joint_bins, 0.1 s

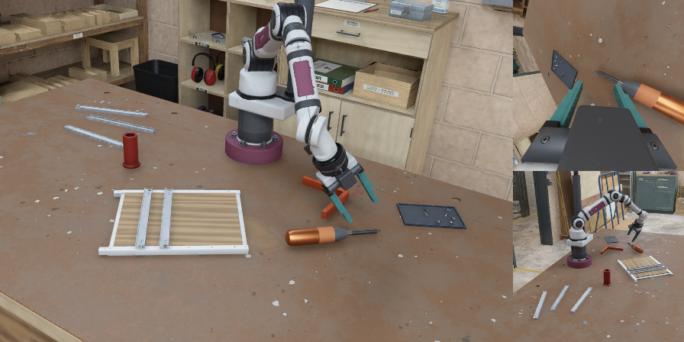R joints -43 54 77 20 73 -54, 246 425 84, -45 36 -82, 66 -48 -58, 60. Camera 1260 738 690, -77 -44 -46, -52 85 6

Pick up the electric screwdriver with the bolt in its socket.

133 130 127 131 134 143 192
